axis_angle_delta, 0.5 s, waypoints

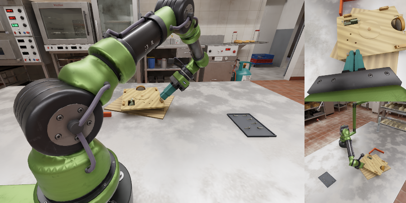R 426 -192 59, -5 70 -71, 99 10 3, 6. Camera -174 -122 314, 90 -2 -43, -3 -100 -1

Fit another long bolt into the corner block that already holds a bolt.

position: 0.0 -0.2 -0.4; rotation: -0.98 0.04 -0.18 0.2; gripper: 0.5
